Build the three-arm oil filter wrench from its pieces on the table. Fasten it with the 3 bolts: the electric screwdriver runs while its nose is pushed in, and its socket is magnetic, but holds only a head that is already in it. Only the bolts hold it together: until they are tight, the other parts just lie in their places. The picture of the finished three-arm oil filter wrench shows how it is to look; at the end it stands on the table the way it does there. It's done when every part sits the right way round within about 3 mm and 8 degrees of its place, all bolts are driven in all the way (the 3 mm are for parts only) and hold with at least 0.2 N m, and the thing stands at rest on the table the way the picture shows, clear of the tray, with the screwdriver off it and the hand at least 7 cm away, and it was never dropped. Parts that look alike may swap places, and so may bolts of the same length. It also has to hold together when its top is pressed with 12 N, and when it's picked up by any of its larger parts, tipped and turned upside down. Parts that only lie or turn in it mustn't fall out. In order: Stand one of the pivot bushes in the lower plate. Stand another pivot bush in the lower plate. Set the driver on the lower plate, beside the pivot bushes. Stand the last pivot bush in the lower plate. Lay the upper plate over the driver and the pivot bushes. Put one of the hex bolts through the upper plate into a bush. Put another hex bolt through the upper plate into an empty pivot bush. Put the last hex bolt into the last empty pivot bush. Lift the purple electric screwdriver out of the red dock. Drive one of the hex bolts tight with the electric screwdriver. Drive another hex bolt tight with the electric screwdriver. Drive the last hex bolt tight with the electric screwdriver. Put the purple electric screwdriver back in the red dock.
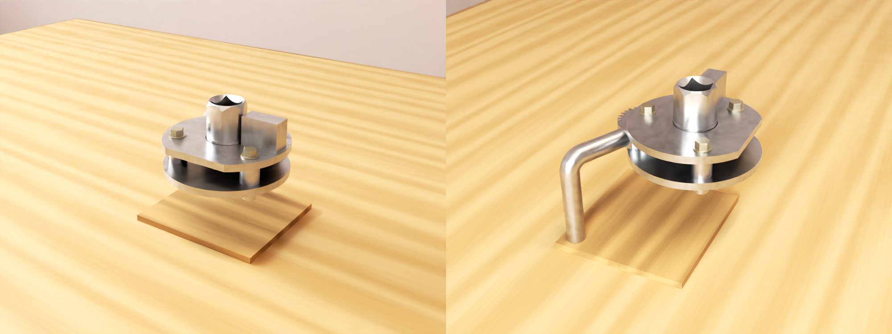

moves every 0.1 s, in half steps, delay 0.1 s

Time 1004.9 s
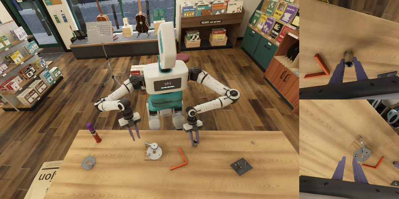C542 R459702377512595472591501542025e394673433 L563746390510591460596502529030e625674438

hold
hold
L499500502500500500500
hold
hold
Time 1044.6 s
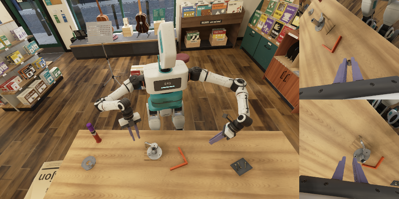C542 R459702377512595472591501542025e393673433 L581729381434575496540539583015e640670455

L400490485518488529500
L399490483519488527500e470524463
L397490482519490527500
L397492480520490529500
L397496480522492530500
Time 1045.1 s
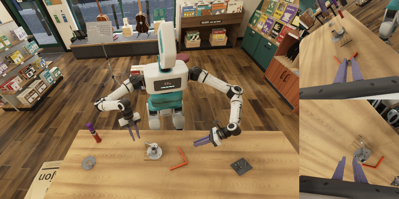C542 R459702377512595472591501542025e393673433 L552727377416555501521530593015e631678444

L395498479523492528500e446536458
L395500481521494526500
L399502483521494526500e432556470
L399502481523494526500e419568477
L400502479522496524500
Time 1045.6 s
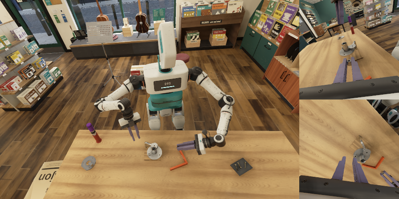C542 R459702377512595472591501542025e393673433 L522728372405530505509512599015e611692434

L400508479517498518500e405546476
L405518481512498514500
L424530489508498509500
L452540491503498503500
L478538495
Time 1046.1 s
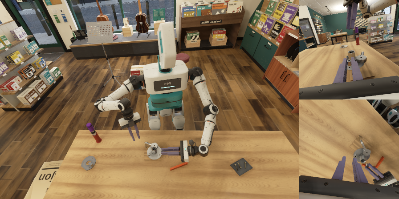C542 R459702377512595472591501542025e394673433 L497733368401515507507500600015e587700429

L492522499
L498508499
L500502500
hold
hold
hold
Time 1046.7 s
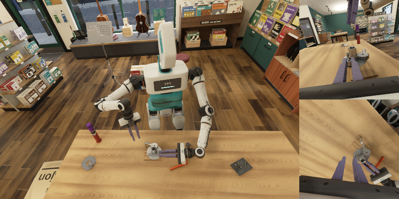C542 R459702377512595472591501542025e394673433 L496737368401516507507500600015e585701429

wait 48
L497502501
hold
L497502501
L498502499
hold
L500502500
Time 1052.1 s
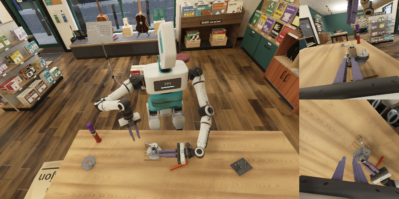C542 R459702377512595472591501542025e394673433 L495738368401516507507500600015e584701429

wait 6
L500500500500500500514
L500500500500500500510
hold
hold
hold
